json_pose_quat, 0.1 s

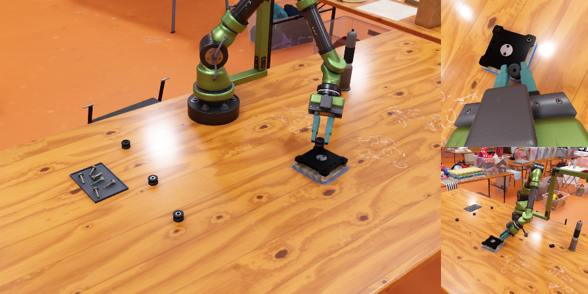R 378 101 57, 42 -55 -72, -80 -60 0, 25. Camera 1199 -852 815, -68 50 -54, 59 81 1
{"arm": {"position": [0.378, 0.101, 0.057], "rotation": [0.166, 0.831, -0.413, 0.335], "gripper": 0.025}}

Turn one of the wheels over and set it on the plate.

{"arm": {"position": [0.378, 0.101, 0.053], "gripper": 0.000}}
